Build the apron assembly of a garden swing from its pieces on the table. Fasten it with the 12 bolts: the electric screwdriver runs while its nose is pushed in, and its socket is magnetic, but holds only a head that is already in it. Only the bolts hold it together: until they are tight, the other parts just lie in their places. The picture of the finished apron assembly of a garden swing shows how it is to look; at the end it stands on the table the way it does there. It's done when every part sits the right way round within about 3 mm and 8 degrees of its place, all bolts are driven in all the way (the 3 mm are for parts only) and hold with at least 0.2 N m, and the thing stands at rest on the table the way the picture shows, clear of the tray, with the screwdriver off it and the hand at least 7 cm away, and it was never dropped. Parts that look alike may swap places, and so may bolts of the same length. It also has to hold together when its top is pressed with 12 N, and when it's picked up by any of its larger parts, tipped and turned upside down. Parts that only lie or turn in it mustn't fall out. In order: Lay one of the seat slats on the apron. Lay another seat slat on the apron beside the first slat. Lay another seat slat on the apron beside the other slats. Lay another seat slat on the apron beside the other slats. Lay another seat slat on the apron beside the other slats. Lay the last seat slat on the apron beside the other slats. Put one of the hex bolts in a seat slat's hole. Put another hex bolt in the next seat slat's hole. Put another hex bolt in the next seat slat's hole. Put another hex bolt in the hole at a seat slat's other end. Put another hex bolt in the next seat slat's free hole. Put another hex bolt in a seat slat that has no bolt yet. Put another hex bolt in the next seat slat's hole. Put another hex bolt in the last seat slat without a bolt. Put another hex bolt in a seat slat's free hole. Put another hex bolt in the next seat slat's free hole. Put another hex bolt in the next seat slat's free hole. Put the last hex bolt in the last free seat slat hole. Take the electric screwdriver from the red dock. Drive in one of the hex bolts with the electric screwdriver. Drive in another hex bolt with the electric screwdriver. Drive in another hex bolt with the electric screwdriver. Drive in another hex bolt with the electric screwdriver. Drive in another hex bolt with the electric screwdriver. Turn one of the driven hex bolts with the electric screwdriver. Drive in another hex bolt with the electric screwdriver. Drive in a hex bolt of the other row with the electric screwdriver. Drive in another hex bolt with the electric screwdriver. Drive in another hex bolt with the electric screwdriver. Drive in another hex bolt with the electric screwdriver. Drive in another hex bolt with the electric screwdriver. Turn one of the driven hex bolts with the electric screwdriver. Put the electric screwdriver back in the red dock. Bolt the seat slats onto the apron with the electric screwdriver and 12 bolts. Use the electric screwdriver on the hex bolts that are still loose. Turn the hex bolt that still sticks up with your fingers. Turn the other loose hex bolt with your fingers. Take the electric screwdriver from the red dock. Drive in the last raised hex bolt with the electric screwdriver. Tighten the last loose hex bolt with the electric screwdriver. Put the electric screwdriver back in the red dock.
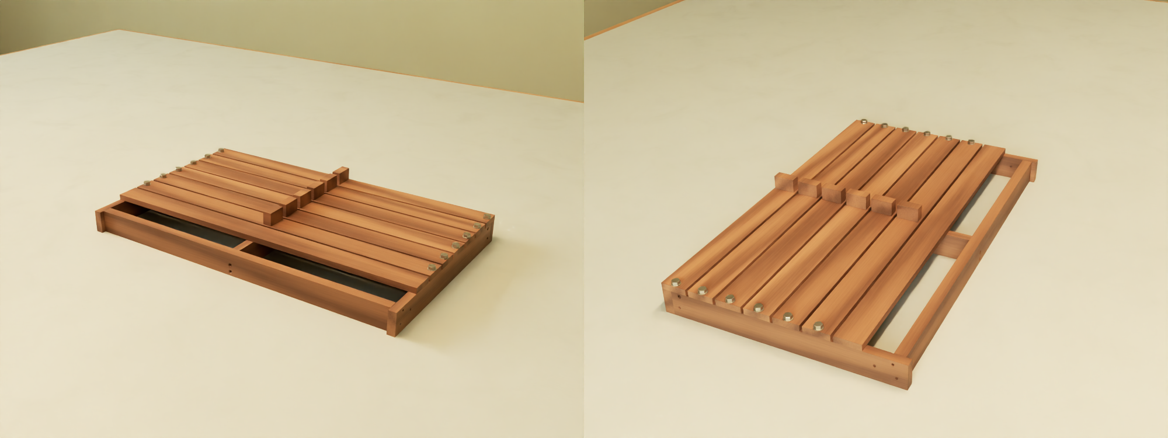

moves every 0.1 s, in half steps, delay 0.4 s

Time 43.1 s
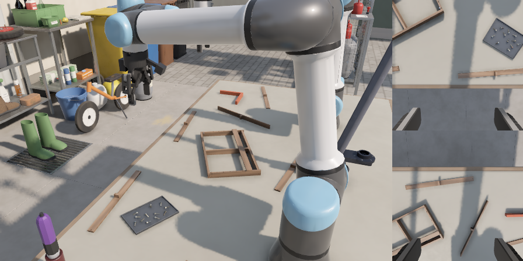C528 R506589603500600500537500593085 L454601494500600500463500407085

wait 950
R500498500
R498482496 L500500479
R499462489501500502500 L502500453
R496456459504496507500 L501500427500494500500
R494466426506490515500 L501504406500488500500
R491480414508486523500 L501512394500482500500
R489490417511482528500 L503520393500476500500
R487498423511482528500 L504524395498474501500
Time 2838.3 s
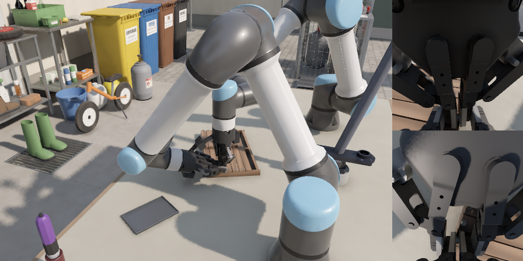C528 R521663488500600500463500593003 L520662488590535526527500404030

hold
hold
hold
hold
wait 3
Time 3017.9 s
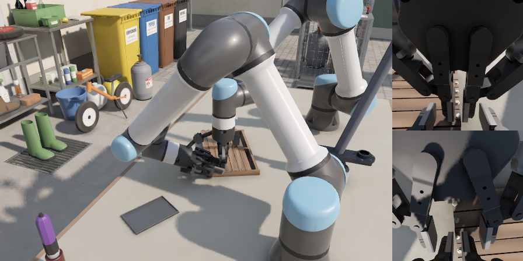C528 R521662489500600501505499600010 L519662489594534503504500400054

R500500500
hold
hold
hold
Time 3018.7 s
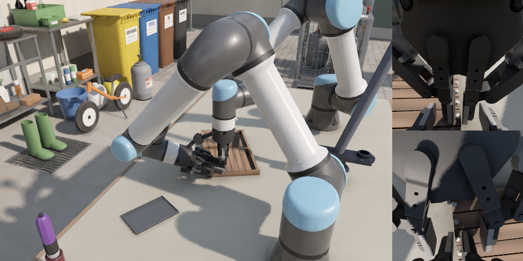C528 R521663489500600501505499600010 L519662489594534503504500400054

hold
hold
hold
hold
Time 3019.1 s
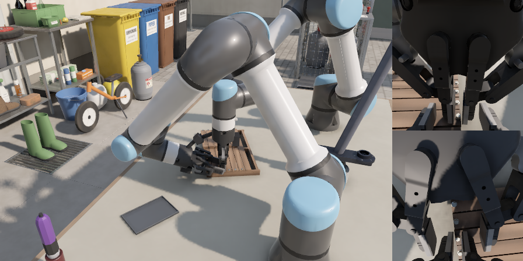C528 R521663489500600501505499600010 L519662489594534503504500400054

hold
hold
R500500500500500500490
hold
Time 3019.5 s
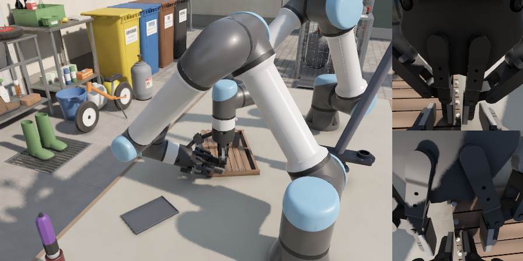C528 R521663489500600501505499600010 L519662489594534503504500400054

hold
hold
hold
hold
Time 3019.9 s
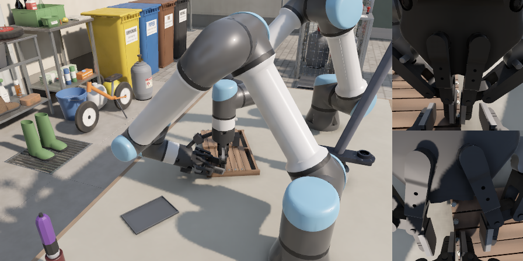C528 R521663489500600501505499600005 L519662489594534503504500400054

hold
hold
hold
hold
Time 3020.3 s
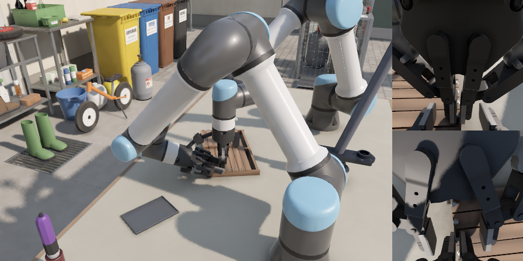C528 R521663489500600501505499600004 L519662489594534503504500400054

hold
hold
hold
hold
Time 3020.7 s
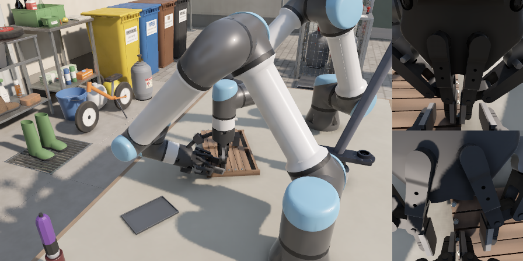C528 R521663489500600501505499600004 L519662489594534503504500400054

hold
R500504500
R500510500
R500516500
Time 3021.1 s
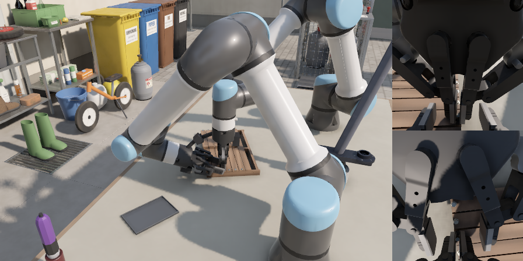C528 R521663489500600501505499600004 L519662489594534503504500400054

R500522500
R500526500
R500532500
R500538500
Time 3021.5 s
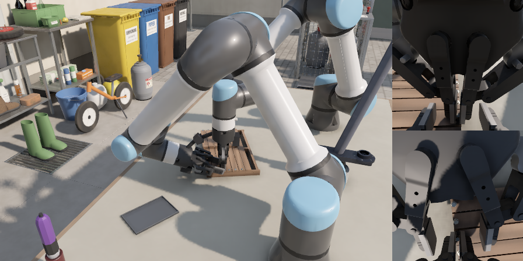C528 R521663489500600501505499600004 L519662489594534503504500400054

R500542500
R500544500
hold
hold
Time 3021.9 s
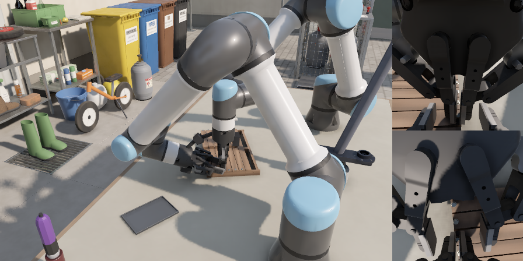C528 R521663489500600501505499600004 L519662489594534503504500400054

hold
hold
hold
hold
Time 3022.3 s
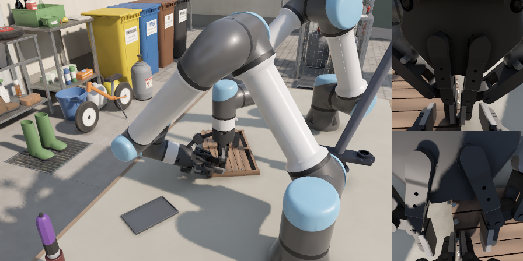C528 R521663489500600501505499600004 L519662489594534503504500400054

hold
hold
hold
hold
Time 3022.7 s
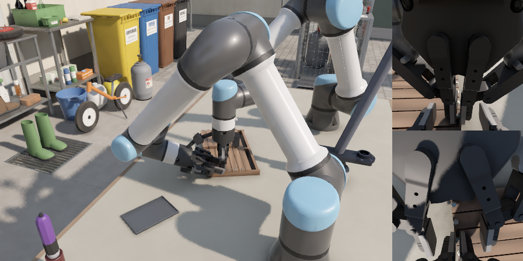C528 R521663489500600501505499600004 L519662489594534503504500400054

hold
hold
hold
hold
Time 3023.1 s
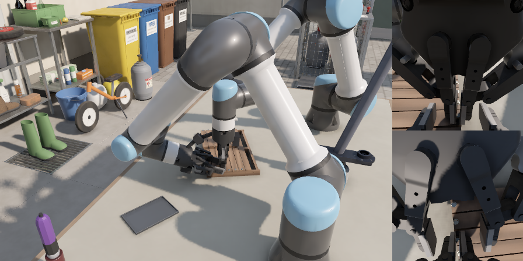C528 R521663489500600501505499600004 L519662489594534503504500400054

hold
hold
hold
hold
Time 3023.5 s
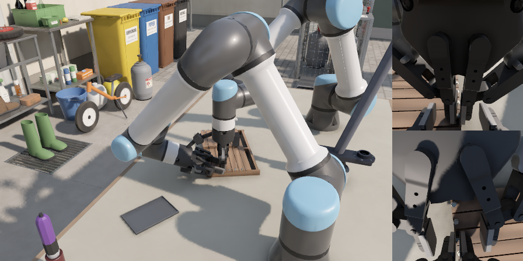C528 R521663489500600501505499600004 L519662489594534503504500400054

hold
hold
hold
R500546500500496500500
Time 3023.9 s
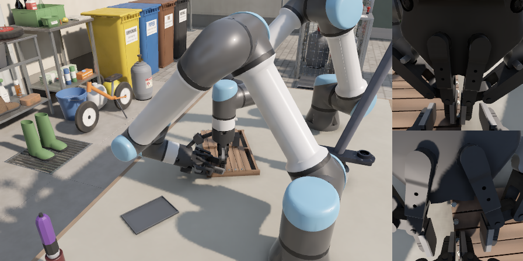C528 R521663489500600501505499600004 L519662489594534503504500400054

R500546500500494500500
R500544500500492500500
R500544500500492500500
R500544500500492500500
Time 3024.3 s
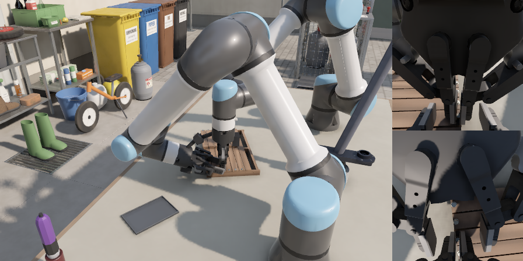C528 R521663489500600501504499600004 L519662489594534503504500400054

hold
hold
hold
hold
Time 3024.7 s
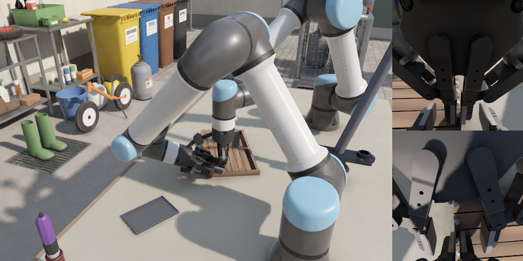C528 R521663489500600502500498600004 L519662489594534503504500400054

hold
hold
hold
hold
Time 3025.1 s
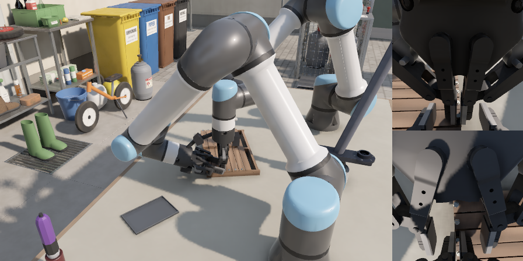C528 R521663489500600502499498600004 L519662489594534503504500400054

hold
hold
hold
hold
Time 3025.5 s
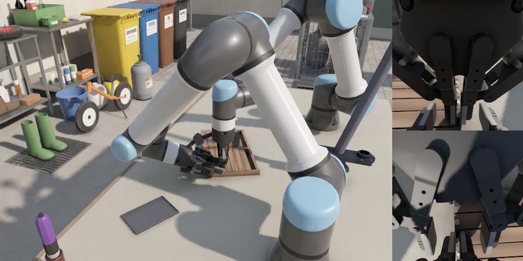C528 R521663489500600502499498600004 L519662489594534503504500400054

hold
hold
hold
hold
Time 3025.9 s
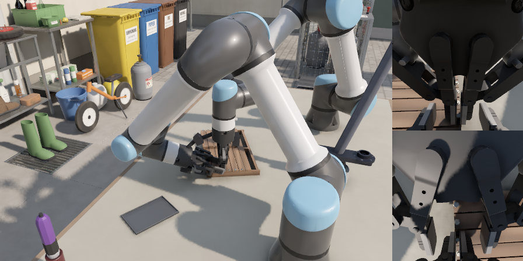C528 R521663489500600502499498600004 L519662489594534503504500400054

hold
R500544500498498501500
R500544500498494501500
R500544500500492500500
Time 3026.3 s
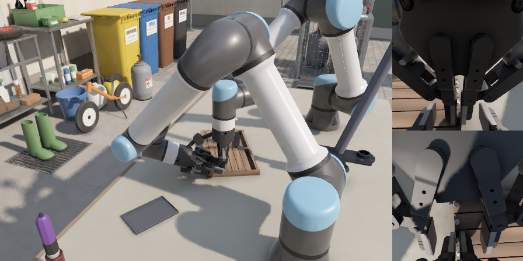C528 R521663489500600502499498600004 L519662489594534503504500400054

R502544499500492500500
R502544499500492500500
R502544499499494498500
R502544499499494498500
